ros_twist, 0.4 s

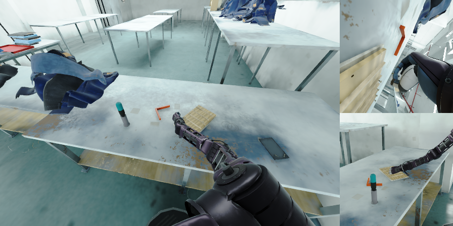R 567 -449 62, 27 -87 -42, 94 33 -6, 0, tips 15 32 90, 16 43 92, 5 36 60, -8 34 54, -18 33 48. Base. Head -34 44. Camera 118 -49 692, 59 -40 -70, -56 -83 0

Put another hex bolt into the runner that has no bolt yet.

twist: {linear: {x: -0.006, y: 0.005, z: -0.049}, angular: {x: -0.07, y: -0.02, z: 0.00}}
gripper: {position: 0.000}
thumb: {thumb_x: 0.000, thumb_y: 0.000, thumb_z: 0.000}
index: {index_x: 0.000, index_y: 0.000, index_z: 0.000}
middle: {middle_x: 0.000, middle_y: 0.000, middle_z: 0.000}
ring: {ring_x: 0.000, ring_y: 0.000, ring_z: 0.000}
little: {little_x: 0.000, little_y: 0.000, little_z: 0.000}
cmd_vel: {linear: {x: 0.000, y: 0.000}, angular: {z: 0.000}}
head: {pan: 0.00, tilt: 0.00}
